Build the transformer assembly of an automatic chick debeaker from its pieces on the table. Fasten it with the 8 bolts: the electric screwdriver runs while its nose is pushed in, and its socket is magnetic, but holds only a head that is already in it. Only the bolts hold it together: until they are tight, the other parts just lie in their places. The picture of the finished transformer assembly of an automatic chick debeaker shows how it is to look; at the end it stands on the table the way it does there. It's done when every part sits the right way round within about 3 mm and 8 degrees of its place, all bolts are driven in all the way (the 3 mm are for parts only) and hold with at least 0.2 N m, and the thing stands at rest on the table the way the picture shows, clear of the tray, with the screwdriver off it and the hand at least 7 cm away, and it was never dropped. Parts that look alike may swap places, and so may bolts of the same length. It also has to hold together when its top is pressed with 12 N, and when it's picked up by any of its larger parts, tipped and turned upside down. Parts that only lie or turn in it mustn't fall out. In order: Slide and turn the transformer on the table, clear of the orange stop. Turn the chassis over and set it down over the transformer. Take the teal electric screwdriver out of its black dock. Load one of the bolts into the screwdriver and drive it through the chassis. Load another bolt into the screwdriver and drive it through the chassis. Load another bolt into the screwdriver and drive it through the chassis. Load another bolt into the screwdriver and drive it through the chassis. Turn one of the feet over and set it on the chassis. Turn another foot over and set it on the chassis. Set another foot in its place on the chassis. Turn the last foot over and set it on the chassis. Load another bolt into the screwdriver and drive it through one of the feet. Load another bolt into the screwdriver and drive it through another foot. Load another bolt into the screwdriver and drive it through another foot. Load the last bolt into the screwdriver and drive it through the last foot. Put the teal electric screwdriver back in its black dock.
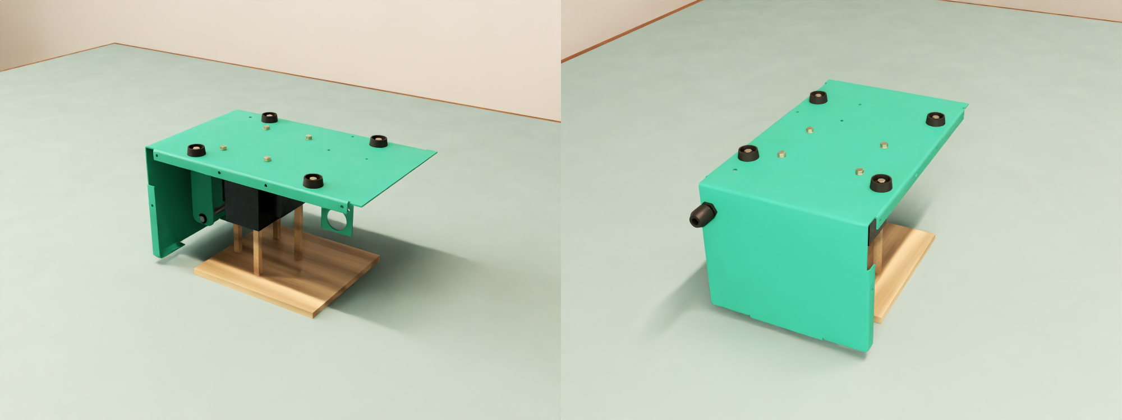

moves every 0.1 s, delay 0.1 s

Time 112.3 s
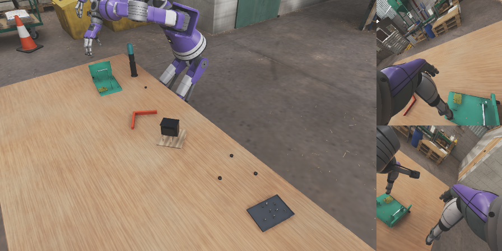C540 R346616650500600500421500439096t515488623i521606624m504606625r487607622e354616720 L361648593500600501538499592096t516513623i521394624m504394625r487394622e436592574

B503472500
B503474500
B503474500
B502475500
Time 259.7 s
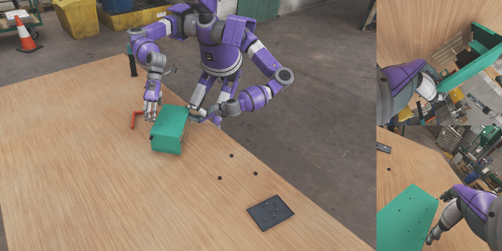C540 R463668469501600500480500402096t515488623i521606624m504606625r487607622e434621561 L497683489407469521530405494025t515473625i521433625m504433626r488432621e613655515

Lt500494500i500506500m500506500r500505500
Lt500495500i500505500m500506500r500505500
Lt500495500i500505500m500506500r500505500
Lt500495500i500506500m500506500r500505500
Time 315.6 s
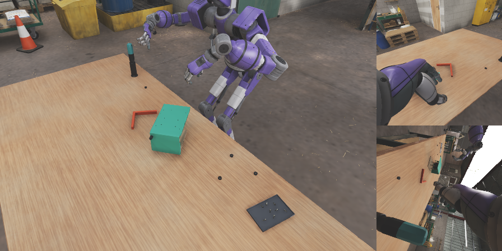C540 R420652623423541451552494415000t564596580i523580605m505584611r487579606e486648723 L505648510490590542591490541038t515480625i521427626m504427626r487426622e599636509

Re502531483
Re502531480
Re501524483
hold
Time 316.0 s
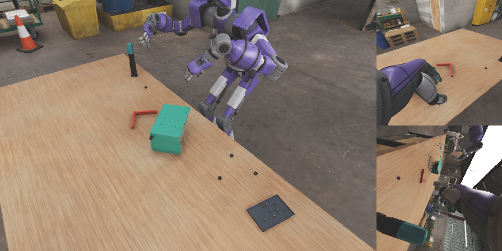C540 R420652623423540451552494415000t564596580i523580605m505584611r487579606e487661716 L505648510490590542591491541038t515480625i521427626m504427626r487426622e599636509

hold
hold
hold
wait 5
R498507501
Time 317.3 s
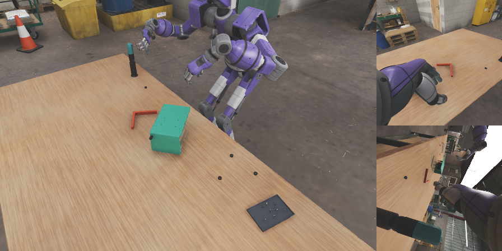C540 R416662624423541451552494415000t564596580i523580605m505584611r487579606e489668713 L505648510490590542591491541038t515480625i521427626m504427626r487426622e599636509

R490531504
R494521503
R497510501
R499502500
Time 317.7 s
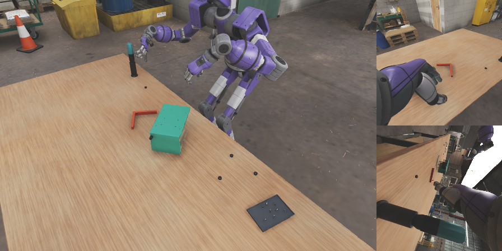C540 R412674625423540451552494415000t564596580i523580605m505584611r487579606e492672710 L505648510490590542591491541038t515480625i521427626m504427626r487426622e599636509

hold
hold
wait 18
R495500502
R484501507499500501500
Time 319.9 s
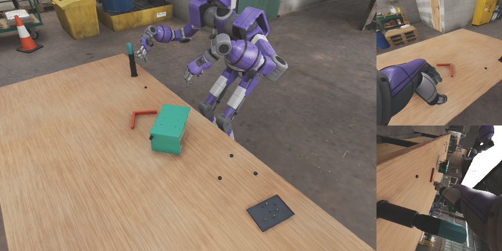C540 R412674625423540451552494415000t564596580i523580605m505584611r487579606e492673710 L505648510490590542591491541038t515480625i521427626m504427626r487426622e599636509

R476501510498500502500
R474500509
R475500507499500501500
R478500506
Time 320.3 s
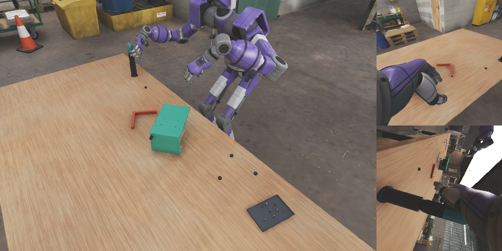C540 R402674629422538450552493415000t564596580i523580605m505584611r487579606e488672707 L505648510490590542591491541038t515480625i521427626m504427626r487426622e599636509

R484500505
hold
hold
Ri501499499
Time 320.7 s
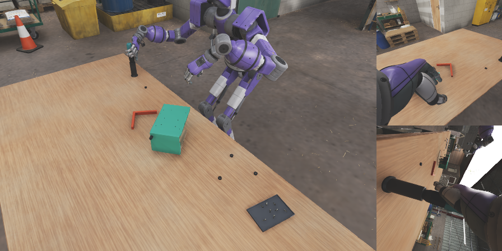C540 R396674630422537449552493415000t564596580i523581605m505584611r487579606e484672704 L505648510490590542591491541038t515480625i521427626m504427626r487426622e599636509

hold
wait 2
Rm500497498r500496499
Rm500486492r501486492
Rm500486492
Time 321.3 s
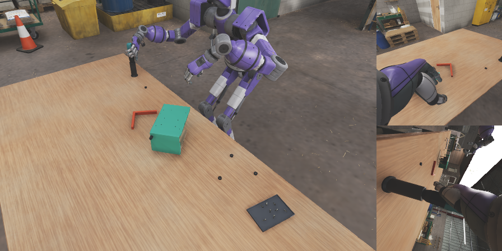C540 R396674630422537450552493415000t564596580i524581605m505583611r487578606e484672704 L505648510490590542591491541038t515480625i521427626m504427626r487426622e599636509

Rm500487491r501488491
Rm500489490r500490490
Ri499494496m500498498r500498498
Rt499501500i499493495m500497497r500498498
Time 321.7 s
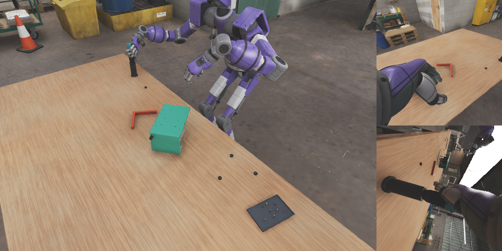C540 R396674630422537450552493415000t564596580i524580605m505569602r488562595e484672704 L505648510490590542591491541038t515480625i521427626m504427626r487426622e599636509

Rt497501499i499493496m500496497r500497497
Rt497502499i500493497r500496496
Ri500492496m500494495r500496496
Rt495502499i500492496m500494494r500496495
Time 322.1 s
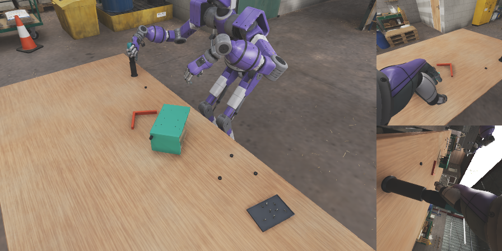C540 R396674630422537450552494415000t562597579i523575601m505565600r487558591e484672704 L505648510490590542591491541038t515480625i521427626m504427626r487426622e599636509

Rt496502499i500492496
R501499502
Rt497501499m500496496r501498497
R502498502i500495496m500496496r501498497
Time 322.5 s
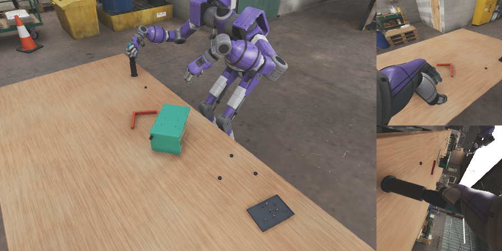C540 R396674630422537450551493415000t558599578i523571600m505561597r487554588e484672704 L505648510490590542591491541038t515480625i521427626m504427626r487426622e599636509

R502497502r500498496
R501495502t498500500i500495496m500496495r500498496
R501494502r500498496
R502492502i500495496m500496495r500498496
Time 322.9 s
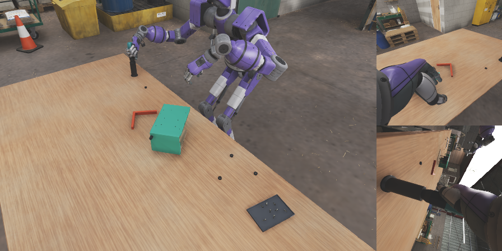C540 R396674630421537450551493414000t555600578i523569600m505559596r488552587e484672704 L505648510490590542591490541038t515480625i521427626m504427626r487426622e599636509

R502491502r500498496
R502490502i500495496m500496495r500498496
R502488502r500498496
R502481501i499495497m499497495r500498496
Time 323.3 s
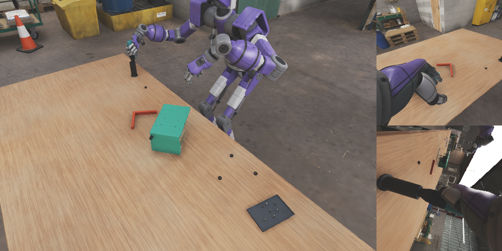C540 R396671630421536450551494414000t554600578i523567598m506556595r488549585e484671705 L505648510490590542591491541038t515480625i521427626m504427626r487426622e599636509

R503474501m499497495r500498496
R502467501m499497495r500498496
R501461501i499496496m499497495r500498496
R501456501i500496496m500497495r500498496
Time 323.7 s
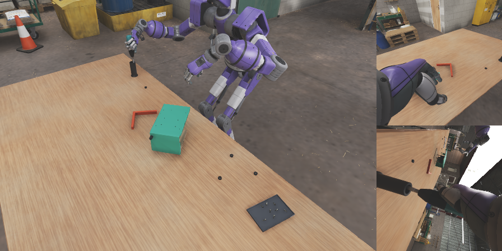C540 R396661630421536450552494415000t554600578i522564598m505554594r488547584e481667706 L505648510490590542591491541038t515480625i521427626m504427626r487426622e599636509

R502455502i500496496m500497495r500498495
R502455501i500496496m500497495
R502459501t502500500i500496496m500497495r500498495
R501477500t505499501i500496496m500497495
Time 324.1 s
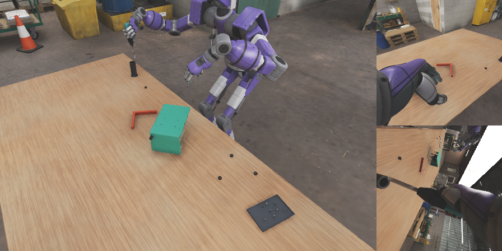C540 R397642631422537450552493415000t554600578i522561595m505551592r489544583e475657709 L505648510490590542591491541038t515480625i521427626m504427626r487426622e599636509

R500493500500500499500t507498502i500496496m500497495r500499495
Rt508496502i500496496m500497495r500499495
Rr500499495
R501499500i500496496m500497495r500499495
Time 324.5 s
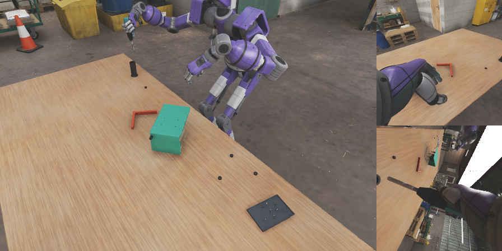C540 R397637631422537450552493415000t561598579i522558594m505549590r489542581e473654709 L505648510490590542591491541038t515480625i521427626m504427626r487426622e599636509

Rr500499495
Ri500496496m500497495
Rm500498494r500499495
Ri501496496m500498494r500499495
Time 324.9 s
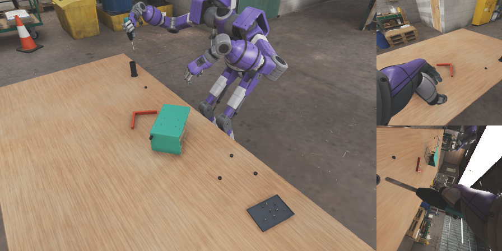C540 R397636631422537450552493415000t563597579i521555594m505547589r489540580e473654709 L505648510490590542591491541038t515480625i521427626m504427626r487426622e599636509

Ri501496495m500498494r500499495
Rm500498494r500499494
Rm500498494
Ri500497495m500498494
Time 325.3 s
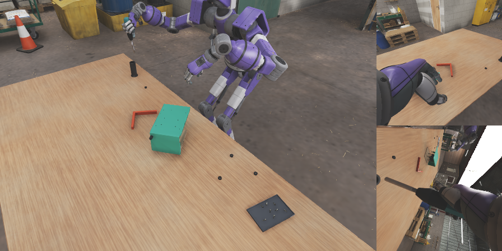C540 R397636631422537450552493415000t563597579i522553593m505545588r489538578e473654709 L505648510490590542591491541038t515480625i521427626m504427626r487426622e599636509

Ri500497495m500498494r499500494
Ri500497495
Ri500497495m500498494r500500494
Ri500497495m500498494r500500494
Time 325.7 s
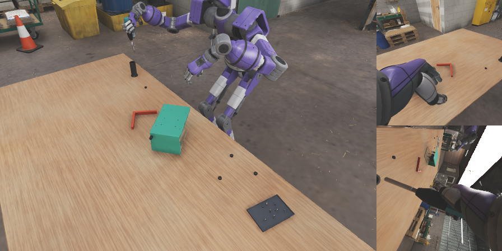C540 R397637631422537450552493415000t563597579i522552593m505543587r489536577e473654709 L505648510490590542591491541038t515480625i521427626m504427626r487426622e599636509

hold
Ri500497494m500498493r500500494
Ri500497494
Rr500500494
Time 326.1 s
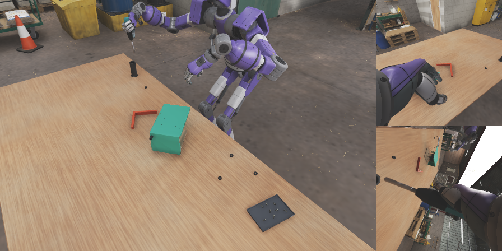C540 R397637631422537449552493415000t563597579i522550592m505542586r489535576e473654709 L505648510490590542591491541038t515480625i521427626m504427626r487426622e599636509

Ri500497494m500499493r499500494
Rm500499493r499500494
Ri500497494m500499493r499500493
Rm500499493
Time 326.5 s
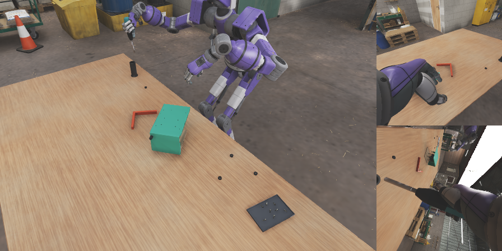C540 R397637631422537449552493415000t563597579i522549592m505540585r489533574e473654709 L505648510490590542591491541038t515480625i521427626m504427626r487426622e599636509

Ri500497494m500499493
Rm500499493r500501493
hold
Ri500497493m500499493r500501493
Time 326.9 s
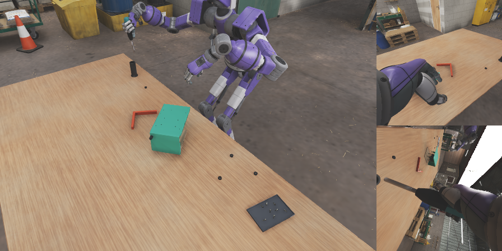C540 R397637631422537449552493415000t563597579i521548591m505539585r489532573e473654709 L505648510490590542591491541038t515480625i521427626m504427626r487426622e599636509

hold
Rm500499493
Rm500499493r499501493
Ri500497493
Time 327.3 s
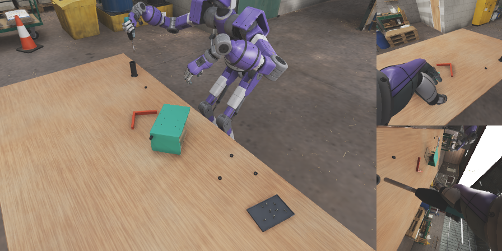C540 R397637631422537449552493415000t563597579i521547591m505538584r489532572e473654709 L505648510490590542591491541038t515480625i521427626m504427626r487426622e599636509

Rm500499492
hold
Rr500501493
hold
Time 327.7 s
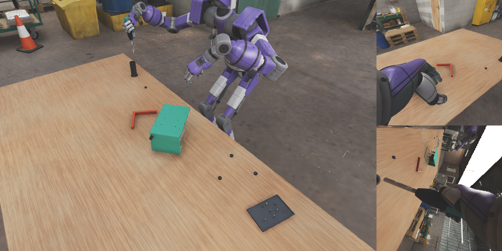C540 R397637631422537449552493415000t563597579i521546591m505537583r489531572e473654709 L505648510490590542591491541038t515480625i521427626m504427626r487426622e599636509

hold
Ri500498493r499501493
Rm500500492
hold
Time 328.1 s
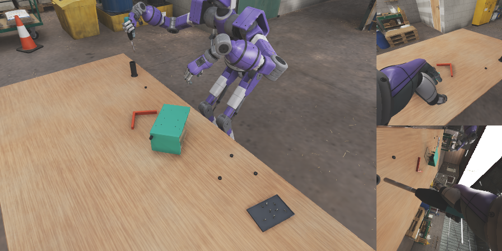C540 R397637631422537449552493415000t563597579i521545591m505537583r490530571e473654709 L505648510490590542591491541038t515480625i521427626m504427626r487426622e599636509

Ri500498493r500502493
Rm500500492
hold
hold
Ri500498493
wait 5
B500501500
B501503500
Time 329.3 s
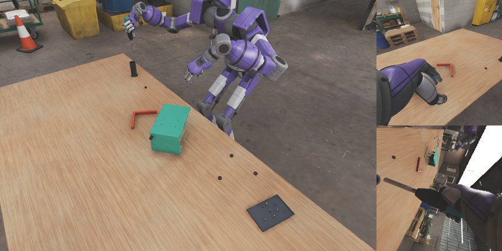C540 R397637631422537449552493415000t563597579i521545590m505537583r490530570e473654709 L505648510490590542591491541038t515480625i521427626m504427626r487426622e599636509

R501499500501500499500 B501505500
B502508500
B503510500
B503512500
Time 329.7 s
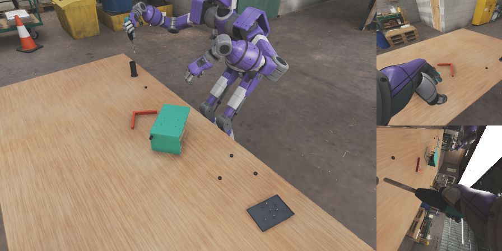C540 R398637629422538450552493415000t563597579i521545590m505537583r490530570e474654707 L506648509490590542591491541038t515480625i521427626m504427626r487426622e599636507

B503514500
B504517500
B505519500
B506521500
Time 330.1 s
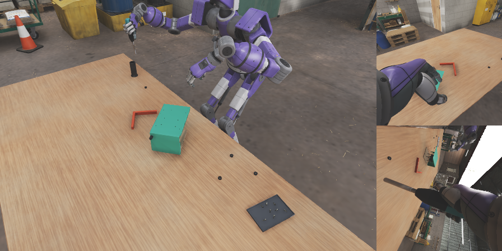C540 R400637623422538450552493415000t563597579i521545590m505537583r490530570e476654702 L509648503490590542591491541038t515480625i521427626m504427626r487426622e602636501

B506522500
B506524500
B507526500
B507528500
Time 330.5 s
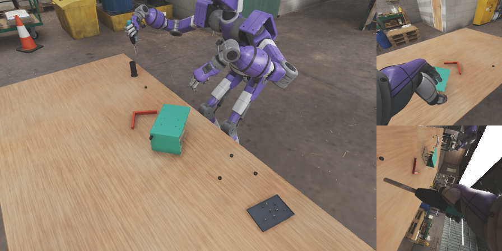C540 R403637615422538450552493415000t563597579i521545590m505537583r490530570e480654692 L512648495490590542591490541038t515480625i521427626m504427626r487426622e606636492

B507530500
B508532500
B508532500
B509533500
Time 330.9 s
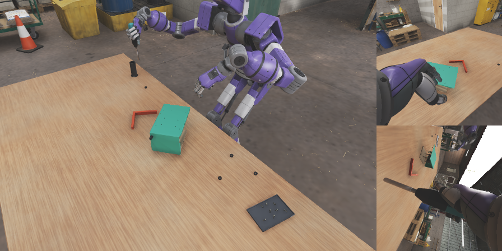C540 R409636601422538450552493415000t563597579i521545590m505537583r490530570e485654680 L518648481490590542591491541038t515480625i521427626m504427626r487426622e611636479

B509535500
B509536500
B510538500
B510538500
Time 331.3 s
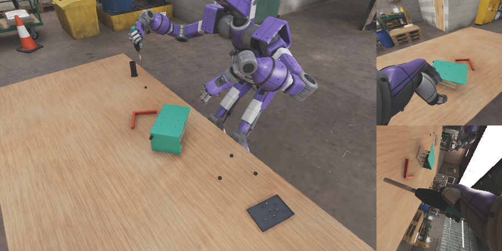C540 R415637587422538450552493415000t563597579i521545590m505537583r490530570e491654665 L523648466490590542591491541038t515480625i521427626m504427626r487426622e617636465

B510539500
R500499500 B510540500
B510540500
B510540500
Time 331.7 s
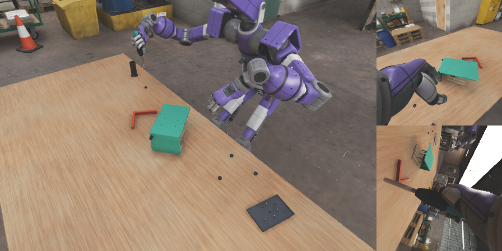C540 R422637570422538450552493415000t563597579i521545590m505537583r490530570e498654649 L530648450490590542591491541038t515480625i521427626m504427626r487426622e623636448

B510540500
B510540500
B510540500
B510539500
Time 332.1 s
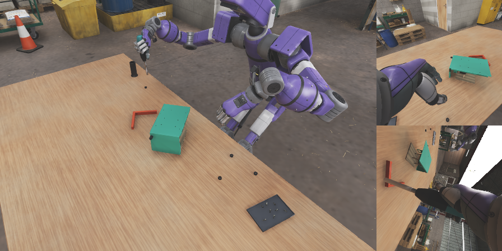C540 R428637555422538450552493415000t563597579i521545590m505537583r490530570e505653632 L536648435490590542591491541038t515480625i521427626m504427626r487426622e630636431

B510538500
B510539500
B510538500
B510538500
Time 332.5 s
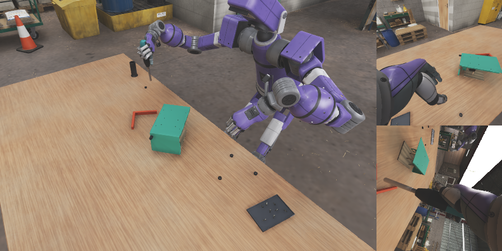C540 R435637537422538450552493415000t563597579i521545590m505537583r490530570e511653616 L544648417490590542591491541038t515480625i521427626m504427626r487426622e637636415

B509536500
B509535500
B508533500
B508532500
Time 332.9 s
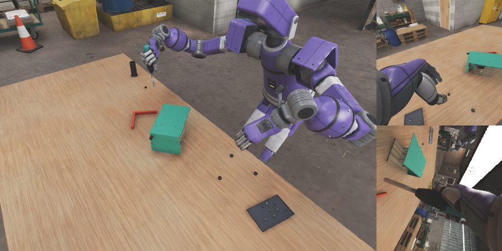C540 R442636521422538450552493415000t563597579i521545590m505537583r490530570e518654600 L550648401490590542591491541038t515480625i521427626m504427626r487426622e643636400

B508530500
B508530500
B507528500
B506526500
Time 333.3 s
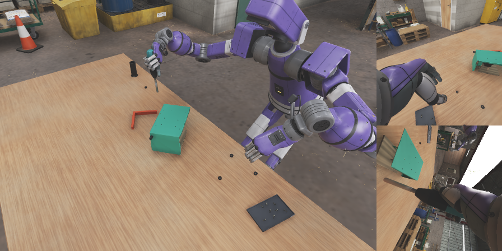C540 R447637508422538450552493415000t563597579i521545590m505537583r490530570e523653587 L555648388490590542591491541038t515480625i521427626m504427626r487426622e649636387

B506524500
B506522500
B505520500
B505518500
